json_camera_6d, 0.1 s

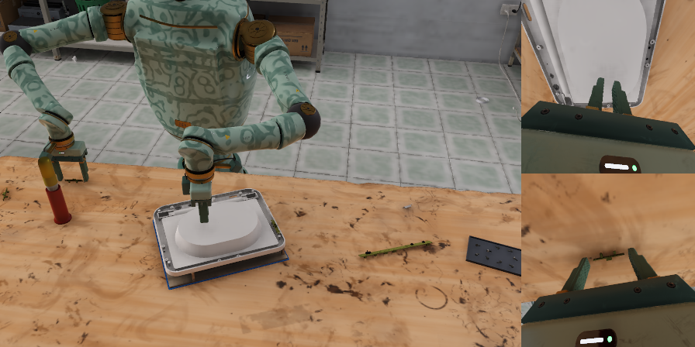R -583 10 1512, 0 80 60, -100 -2 2, 70. L -141 103 1216, 0 80 60, 7 60 -80, 16. Base. Camera 937, 0 -80 -60
{"right": {"position": [-0.583, 0.010, 1.512], "rotation": [-0.031, 0.599, -0.800, -1.000, -0.019, 0.024], "gripper": 0.070}, "left": {"position": [-0.141, 0.103, 1.216], "rotation": [0.998, -0.038, 0.055, 0.067, 0.600, -0.797], "gripper": 0.016}, "base": [0.000, 0.000, 0.000]}

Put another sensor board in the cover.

{"right": {"position": [-0.583, 0.013, 1.514], "rotation": [-0.031, 0.598, -0.801, -1.000, -0.020, 0.024], "gripper": 0.070}, "left": {"position": [-0.141, 0.103, 1.216], "rotation": [0.998, -0.038, 0.055, 0.067, 0.600, -0.797], "gripper": 0.016}, "base": [0.000, 0.000, 0.000]}
